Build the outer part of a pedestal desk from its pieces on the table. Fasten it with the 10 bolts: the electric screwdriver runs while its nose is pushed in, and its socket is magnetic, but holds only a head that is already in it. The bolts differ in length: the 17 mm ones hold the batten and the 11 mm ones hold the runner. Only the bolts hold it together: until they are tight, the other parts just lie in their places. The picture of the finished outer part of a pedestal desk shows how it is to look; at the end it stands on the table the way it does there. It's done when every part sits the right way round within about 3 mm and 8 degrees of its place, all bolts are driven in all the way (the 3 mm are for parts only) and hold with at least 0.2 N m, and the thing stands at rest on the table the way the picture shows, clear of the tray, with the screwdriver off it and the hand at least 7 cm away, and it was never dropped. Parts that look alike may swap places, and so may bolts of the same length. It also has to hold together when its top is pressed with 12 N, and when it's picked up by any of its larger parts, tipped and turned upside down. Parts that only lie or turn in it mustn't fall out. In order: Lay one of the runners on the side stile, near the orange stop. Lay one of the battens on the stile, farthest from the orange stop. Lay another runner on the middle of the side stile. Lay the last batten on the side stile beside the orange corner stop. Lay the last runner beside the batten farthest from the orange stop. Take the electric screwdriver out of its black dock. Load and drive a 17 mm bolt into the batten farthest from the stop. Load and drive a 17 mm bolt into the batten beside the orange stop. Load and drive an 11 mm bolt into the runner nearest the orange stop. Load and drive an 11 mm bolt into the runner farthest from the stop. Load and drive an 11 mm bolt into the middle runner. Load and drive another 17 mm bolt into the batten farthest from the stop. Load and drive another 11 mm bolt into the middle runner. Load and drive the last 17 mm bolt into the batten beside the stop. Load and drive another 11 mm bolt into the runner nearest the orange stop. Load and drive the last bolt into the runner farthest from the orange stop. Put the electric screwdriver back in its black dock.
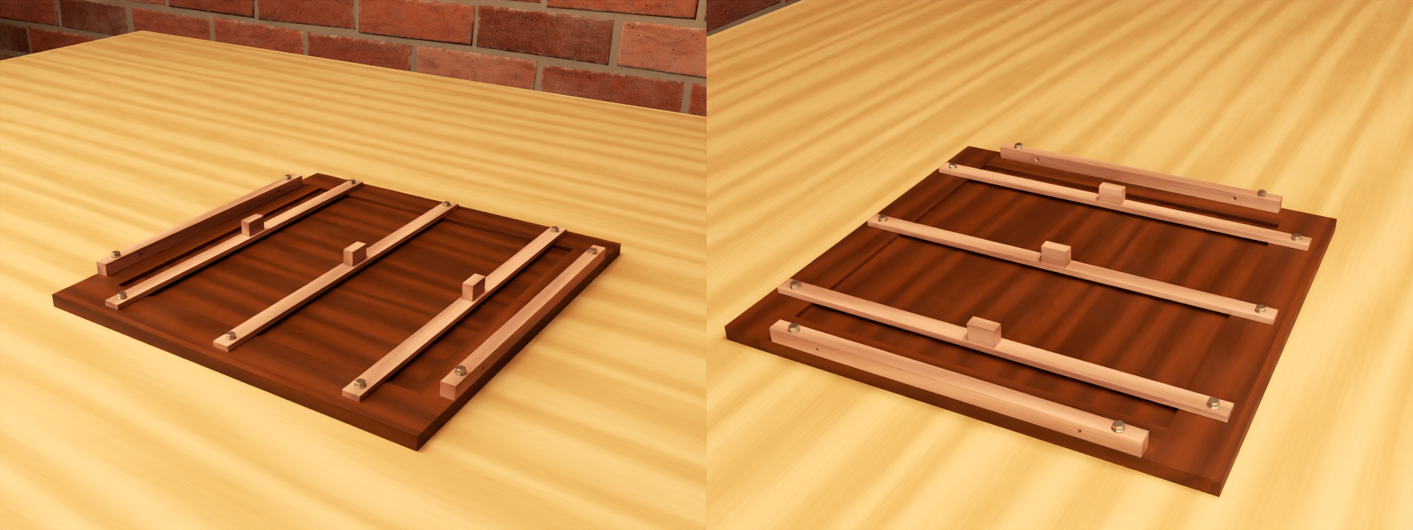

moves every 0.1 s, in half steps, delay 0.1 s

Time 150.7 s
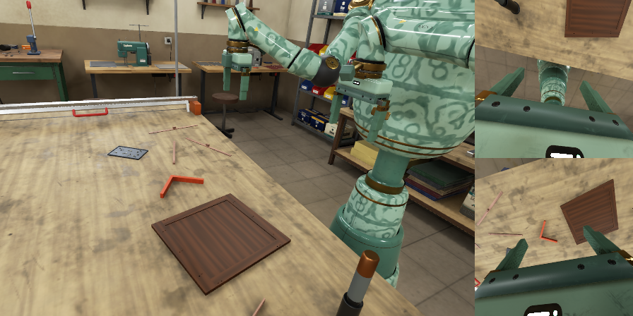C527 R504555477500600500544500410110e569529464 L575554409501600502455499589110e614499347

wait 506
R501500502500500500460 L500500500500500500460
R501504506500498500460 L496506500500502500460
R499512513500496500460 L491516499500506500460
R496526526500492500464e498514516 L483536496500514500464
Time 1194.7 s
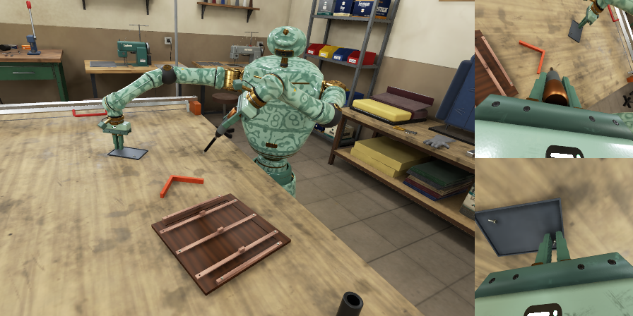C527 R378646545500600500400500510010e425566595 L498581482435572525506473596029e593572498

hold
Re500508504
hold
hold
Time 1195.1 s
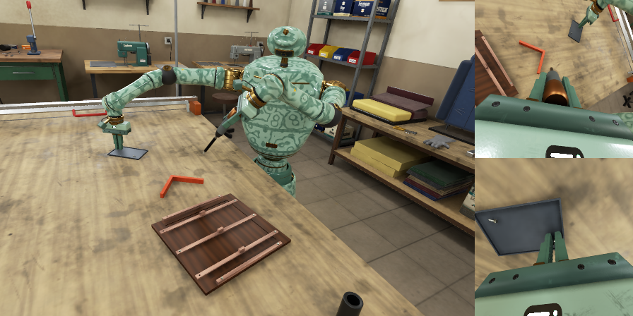C527 R378646545501600500400501510007e425567595 L498581482435572525506473596029e593572498

hold
hold
R501498497
R501496491
R500496489
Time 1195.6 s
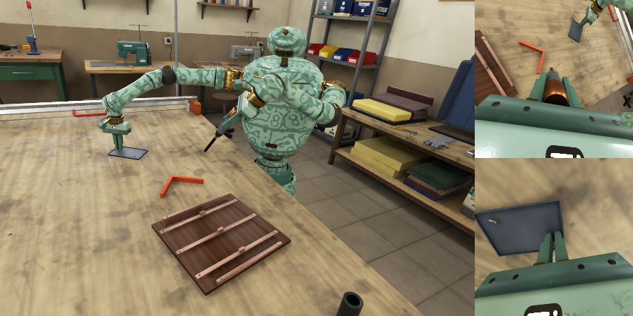C527 R378646545500600500400501510007e425567595 L498581482435572524506473596029e593572498

R500498489
hold
R501498497
hold
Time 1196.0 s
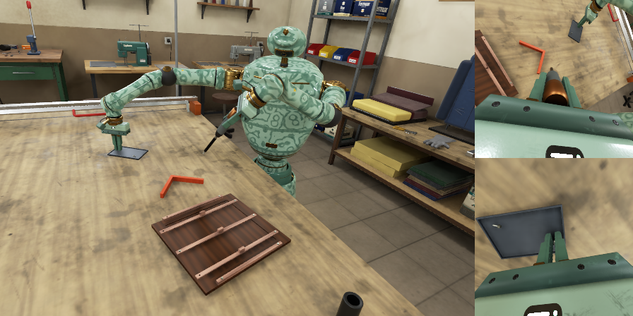C527 R377646543501600500400501510007e425568592 L498581481435572525506473596029e593572498

hold
hold
hold
R501498502
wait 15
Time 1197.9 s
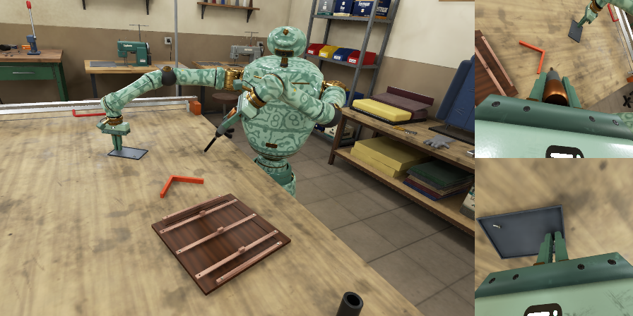C527 R377645542500600500400500510007e425568592 L498581482435572525506473596029e593572498

hold
hold
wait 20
R501498502500500500503
hold
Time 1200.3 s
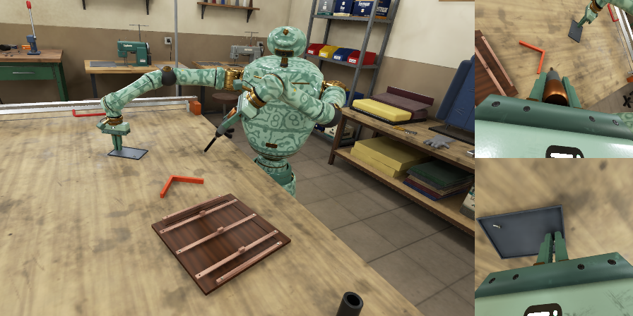C527 R377645542500600500400500510007e425568592 L498581482435572525506473596029e593572498

hold
R502490504499498503500
R505482507499494503500
R506480508500474500500
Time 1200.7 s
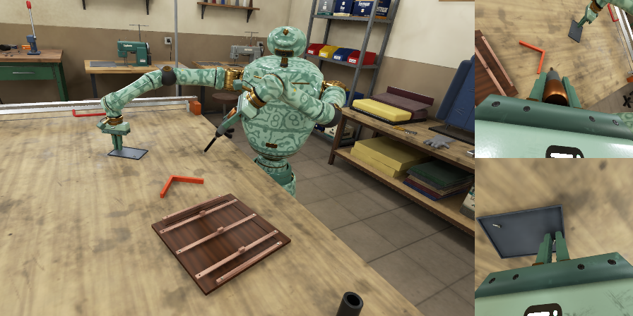C527 R377645543500600500400500509009e425567593 L498581481435572525506473596029e593572498

R504484505499450498500
R502488504500436500500
R502488506500432500500
R504488505502432499500
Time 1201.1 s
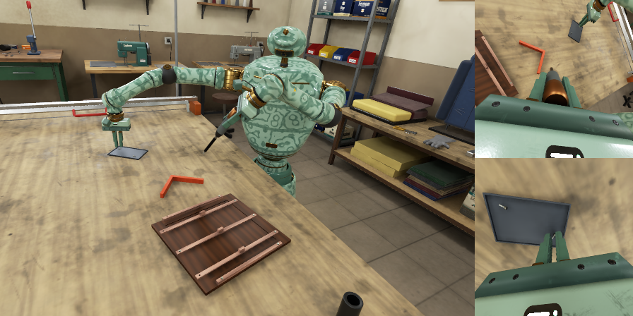C527 R378641544500600499403500477009e425567596 L498581481435572525506473596029e593572498

R503488503500434500500
R501486502500434500500
R501486502500434500500
R501486502500432500500
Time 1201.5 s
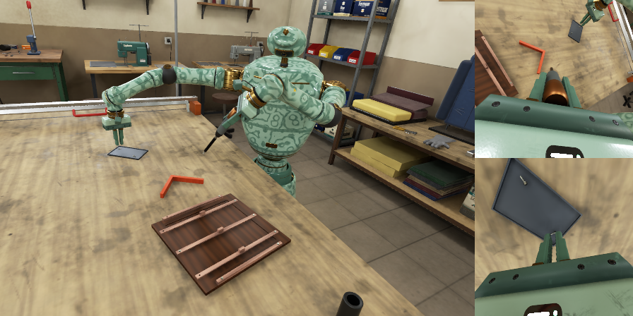C527 R379639545500600500427500432009e425567598 L498581482435572525506473596029e593572498

R502486504500432500500
R502486504500432500500
R501486502500432500500
R501486502500432500500
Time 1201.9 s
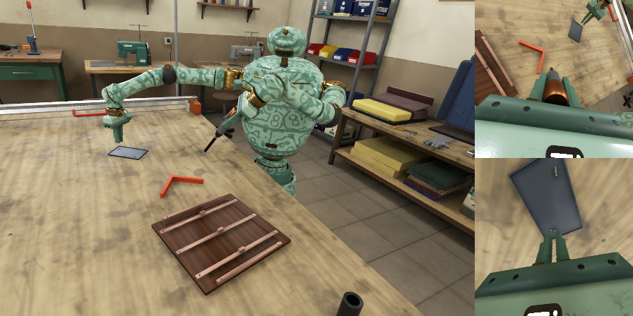C527 R378636546500600500470500405009e425567599 L498581482435572525506473596029e593572498

R501486502500434500500
R501486502500434500500
R501486502500434500500e499492498
R501486502500432500500
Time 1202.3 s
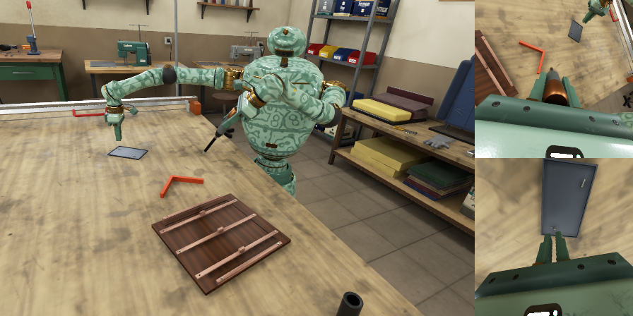C527 R378633546500600500521500402009e424567600 L498581482435572525506473596029e593572498

R501486502500432500500
R500488504500434500500
R501486502500432500500
R501486502500432500500
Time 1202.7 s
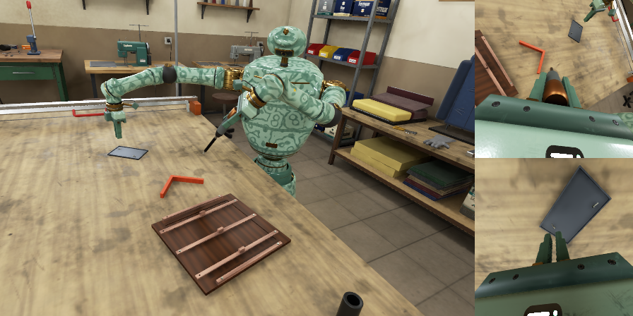C527 R378631546500600500567499425009e425567600 L498581481435572525506473596029e593572498

R501486502500434500500
R501486502501432502500
R503486501501432502500
R501492502500432500500
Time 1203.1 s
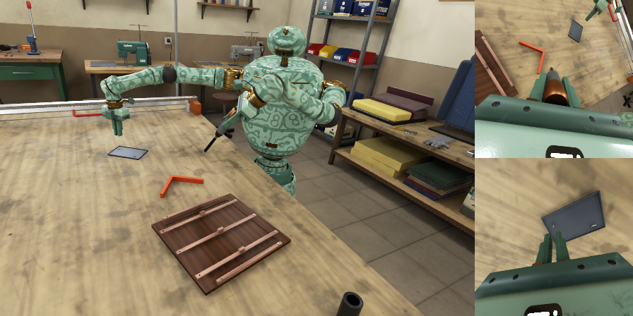C527 R377628546500600500595500468009e425567601 L498581482435572525506473596029e593572498

R501500502500434500500
R502508499500434500500
R502510499500432500500
R503510501500432500500e499498498
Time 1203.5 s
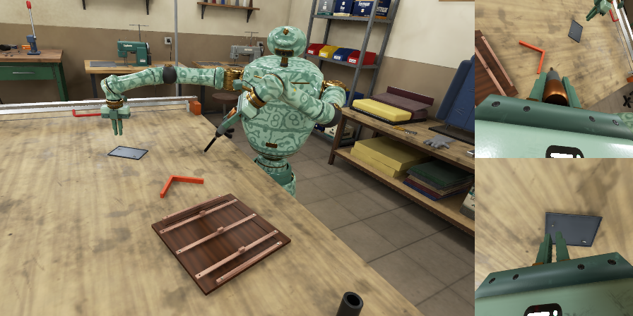C527 R377628546500600500598500519009e424567601 L498581482435572525506473596029e593572498

R502510499500432500500
R500510500500434500500
R498512501500432500500
R499512503500432500500
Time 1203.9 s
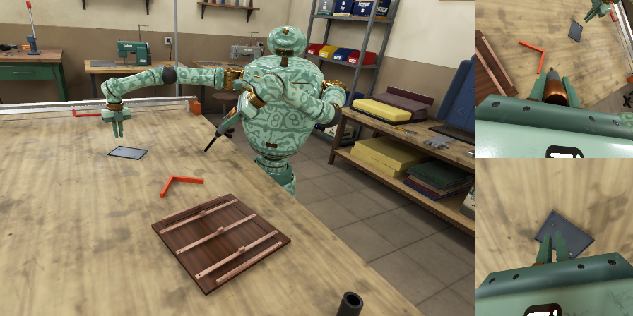C527 R377631545500600500576500565009e425568600 L498581482435572524506473596029e593572498

R501510502498432501500
R502508499498432501500
R499508498500434500500
R500510500500432500500
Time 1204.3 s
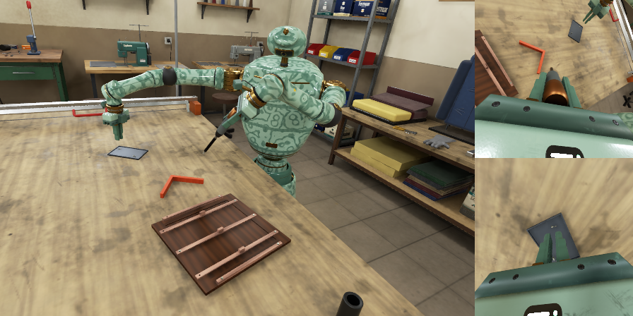C527 R377633545500600500533500594009e425569600 L498581482435572525506473596029e593572498

R503510503500432500500
R504510505500434500500
R503510503498434501500e499498503
R502512504498432501500
